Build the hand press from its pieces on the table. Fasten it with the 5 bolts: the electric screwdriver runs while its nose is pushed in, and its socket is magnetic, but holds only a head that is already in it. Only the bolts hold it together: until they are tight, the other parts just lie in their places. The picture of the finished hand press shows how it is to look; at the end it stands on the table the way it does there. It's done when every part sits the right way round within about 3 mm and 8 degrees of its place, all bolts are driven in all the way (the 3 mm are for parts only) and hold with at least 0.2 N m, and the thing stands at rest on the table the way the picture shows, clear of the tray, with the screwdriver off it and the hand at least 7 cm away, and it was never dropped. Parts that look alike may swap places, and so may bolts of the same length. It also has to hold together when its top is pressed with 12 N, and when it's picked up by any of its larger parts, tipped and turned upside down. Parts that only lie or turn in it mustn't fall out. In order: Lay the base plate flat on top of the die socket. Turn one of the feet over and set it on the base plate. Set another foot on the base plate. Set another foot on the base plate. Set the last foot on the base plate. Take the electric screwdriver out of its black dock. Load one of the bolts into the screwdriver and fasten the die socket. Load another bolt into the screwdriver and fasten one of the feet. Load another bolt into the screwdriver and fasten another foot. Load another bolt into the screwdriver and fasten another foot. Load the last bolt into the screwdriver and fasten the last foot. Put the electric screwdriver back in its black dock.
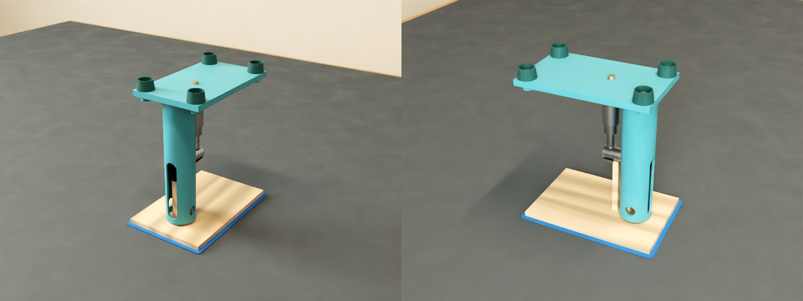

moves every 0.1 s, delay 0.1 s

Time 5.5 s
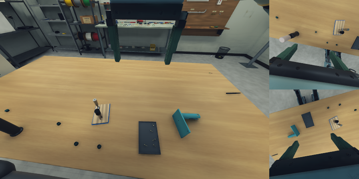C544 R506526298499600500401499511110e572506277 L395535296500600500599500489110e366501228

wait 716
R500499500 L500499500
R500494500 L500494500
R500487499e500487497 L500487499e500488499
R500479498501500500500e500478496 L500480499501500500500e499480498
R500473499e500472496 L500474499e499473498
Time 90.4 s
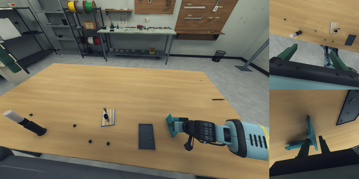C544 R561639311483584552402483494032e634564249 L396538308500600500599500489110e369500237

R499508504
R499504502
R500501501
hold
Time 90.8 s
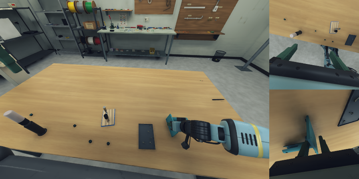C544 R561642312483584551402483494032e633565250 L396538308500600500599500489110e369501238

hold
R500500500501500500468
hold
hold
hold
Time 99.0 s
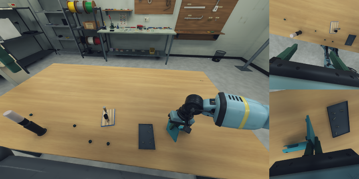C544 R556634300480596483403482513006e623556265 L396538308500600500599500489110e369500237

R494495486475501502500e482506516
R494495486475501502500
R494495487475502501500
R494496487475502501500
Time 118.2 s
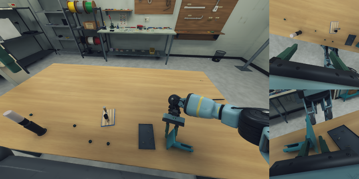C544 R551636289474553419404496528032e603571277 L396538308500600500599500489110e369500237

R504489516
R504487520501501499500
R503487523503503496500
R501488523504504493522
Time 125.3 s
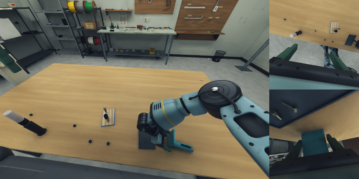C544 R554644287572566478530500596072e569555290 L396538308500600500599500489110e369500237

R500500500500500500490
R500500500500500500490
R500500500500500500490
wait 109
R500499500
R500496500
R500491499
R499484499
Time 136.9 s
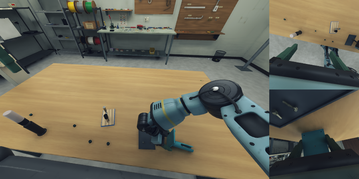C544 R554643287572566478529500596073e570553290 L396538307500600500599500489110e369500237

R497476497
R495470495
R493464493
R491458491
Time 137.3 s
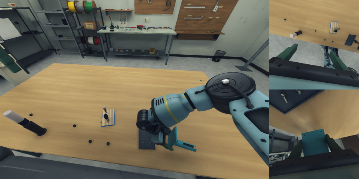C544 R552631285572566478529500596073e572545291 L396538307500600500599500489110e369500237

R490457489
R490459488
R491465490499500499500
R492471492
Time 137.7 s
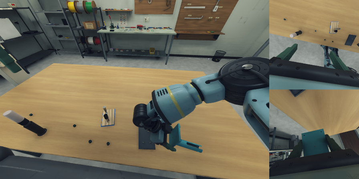C544 R548614280572566478529500596073e572535290 L396538308500600500599500489110e369500237

R494478494
R496485496e494485498
R497492498
hold
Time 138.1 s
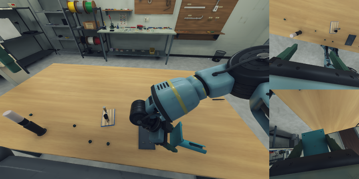C544 R546607278572566478529500596073e571529289 L396537307500600500599500489110e369500237

hold
hold
hold
R500498500
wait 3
B501503502
B502507505
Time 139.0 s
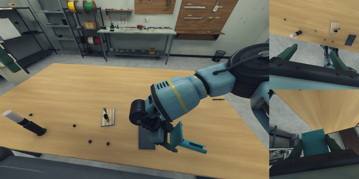C544 R546607278572566478529500596073e571529289 L396537307500600500599500489110e369500237

R498499500500500499500 B504511509
B505514512
B507518515
B508522518
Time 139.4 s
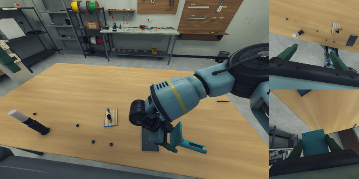C544 R546607278572566478529500596073e569529290 L396537307500600500599500489110e368500237

B509525521
B510528523
B510531525
B511534527
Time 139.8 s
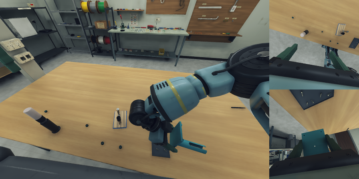C544 R546607278572566478529500596073e568529291 L396537307500600500599500489110e367500237

B512535529
B513536530
B513538531
B513539531
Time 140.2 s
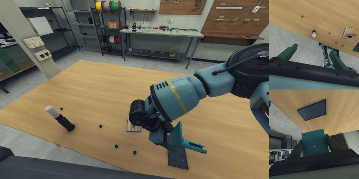C544 R546607278572566478529500596073e567529291 L396537307500600500599500489110e367500237

R499498500 B513539531
B512538531
B512537531
B512536530
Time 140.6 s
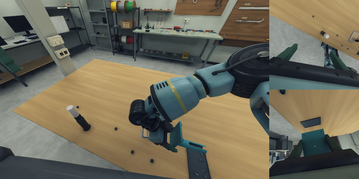C544 R546607278572565478529500596073e568529291 L396538307500600500599500489110e367500236

B512535529
B512533527
B511531525
B510528523
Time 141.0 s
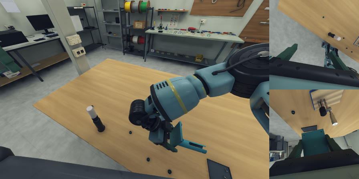C544 R546607278572565478529500596073e569529290 L396538307500600500599500489110e368500237

B508525521
B507522518
B506518515
B506514512
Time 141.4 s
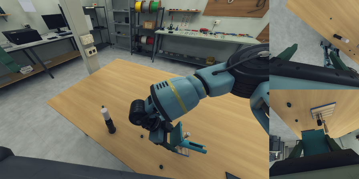C544 R546607278572565478529500596073e570529290 L396538307500600500599500489110e369500237

B504511509
B502507505
hold
hold
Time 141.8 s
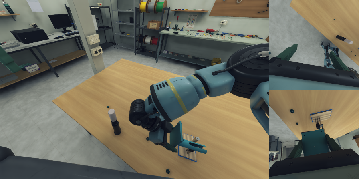C544 R546607278572565478529500596073e571529289 L396538307500600500599500489110e370500237

hold
hold
hold
hold
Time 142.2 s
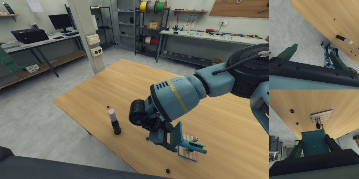C544 R546607278572566478529500596073e571529289 L396537307500600500599500489110e369500237

hold
hold
hold
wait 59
R500497500499499501500
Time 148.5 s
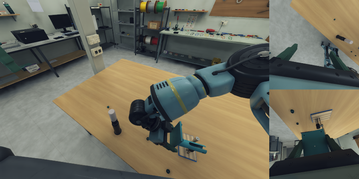C544 R546607278572566478529500596073e571529289 L396537307500600500599500489110e369500237

R501495500498497503500
R502492501496495506500
R502490501494493508500
R502487500493491511500
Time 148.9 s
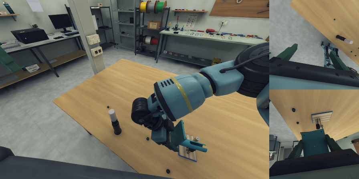C544 R546604278568571479522508597073e576527288 L396537307500600500599500489110e369500237

R503485500491489514500
R503482500490488516500
R504481499489487517500
R504480499489486517500
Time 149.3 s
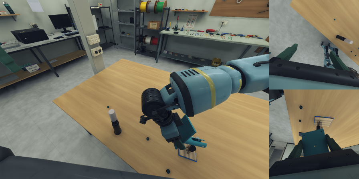C544 R548597278553582479500525597073e590524283 L396537307500600500599500489110e369500237

R504481498489486517500
R505482498489486517500
R506484499489486517500e533502483
R509488499489486517500
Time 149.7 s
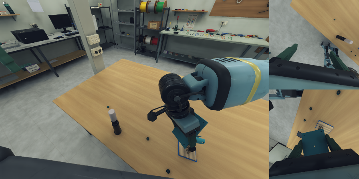C544 R550590278534591475471536589073e605525277 L396538307500600500599500489110e369500237

R511491498489486517500
R514494497489486517500
R516496497489486517500
R518498497489486517500
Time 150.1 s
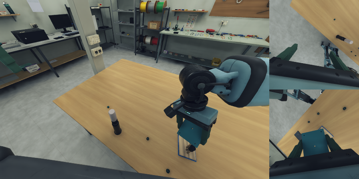C544 R556588277516592465443538573073e619531268 L396538308500600500599500489110e369501237

R518500497489486517500
R516503497490486517500e520514481
R515506497490486517500
R513507497490487516500
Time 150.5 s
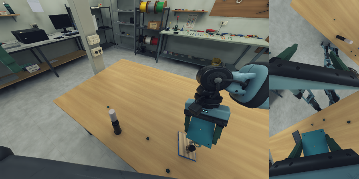C544 R563590275500588452420529553073e628538260 L396538308500600500599500489110e369501238

R512509498490488515500
R511509500492489513500
R509509501494491510500
R506508501496494507500
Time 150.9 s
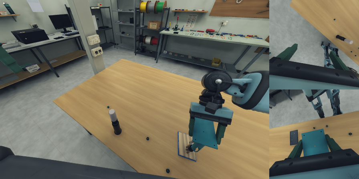C544 R568595275492580441408517536073e631545257 L396538308500600500599500489110e369501238

R504506502497496505500
R502503503
R501501502
R500500501
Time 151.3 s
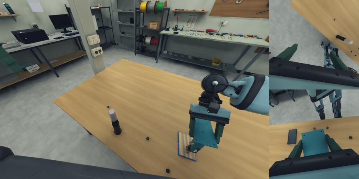C544 R569597276490578438406514532073e631547257 L396538308500600500599500489110e369501238

hold
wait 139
R500499501
R501501503
R502502505
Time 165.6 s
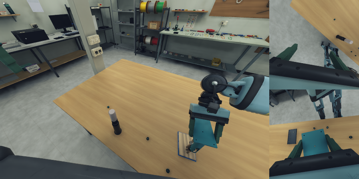C544 R569598276490578438406514532073e631547257 L396538308500600500599500489110e369501238

R503504507
R503505508500499499500
R502505507
R501504504500500500500
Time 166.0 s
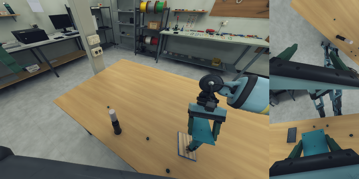C544 R570600279491578438406514531073e629548259 L396538308500600500599500489110e369501238

R501503502
R502502500
R503501499
R504501498e502497499
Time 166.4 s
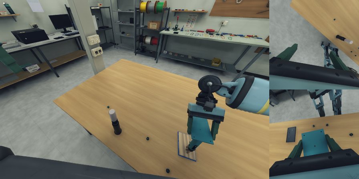C544 R571601280490578438406513532073e630549258 L396538308500600500599500489110e369501238

R505502497
R505501498501500501500
R505499497501500503500
R505499497502500504500
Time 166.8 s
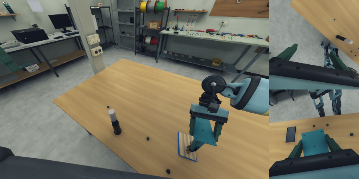C544 R573601278487578439406510532072e632547255 L396537307500600500599500489110e370500237

R506500497502499504500
R506501497501499504500
R505503498501500504500
R503504498501500503500
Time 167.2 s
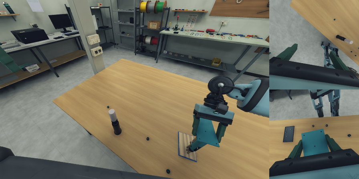C544 R575600278482578441405503532073e634548251 L396537307500600500599500489110e370500237

R502505498501500502500
R501506497
hold
hold
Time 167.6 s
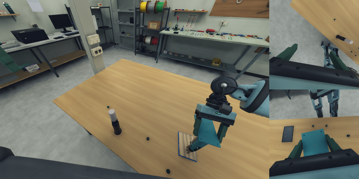C544 R575600277481579441405501532073e635548250 L396537307500600500599500489110e370500237

hold
R500506498
hold
hold
hold
hold
R500506498500500500500
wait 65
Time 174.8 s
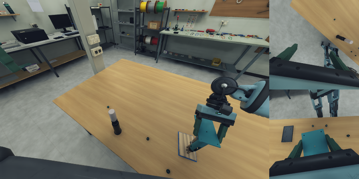C544 R575601277481579441405501532073e635548250 L396537307500600500599500489110e370500237

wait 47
R501505498500500501500
R502505497501500502500
R499505497501500499500
R495505499499500495500
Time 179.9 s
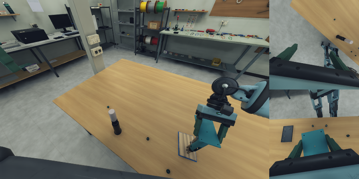C544 R576601277479579442405499532073e636548249 L396537307500600500599500489110e370500237

R498505499499500499500
R505505497501500505500
R502505497501500502500
R493505500498500494500
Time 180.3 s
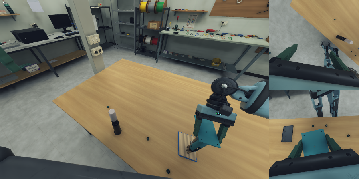C544 R576601277479579442405498532073e636548249 L396537307500600500599500489110e370500237

R496505499499500497500
R506505496502500506500
R504504497501500504500
R494504500498500494500
